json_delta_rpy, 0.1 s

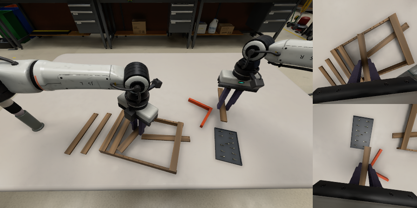R 516 -297 94, 0 0 -100, 26 97 0, 24. L 414 73 71, 3 10 -99, -57 -82 -10, 24. Base. Head 0 48. Camera 149 0 518, 67 0 -74, 0 -100 0

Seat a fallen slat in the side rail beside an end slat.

{"right": {"grip": 0.00}, "left": {"position": {"x": 2.5, "y": 9.3, "z": 0.9}, "rotation": {"roll": 1.0, "pitch": -1.0, "yaw": 5.6}, "grip": 0.00}}
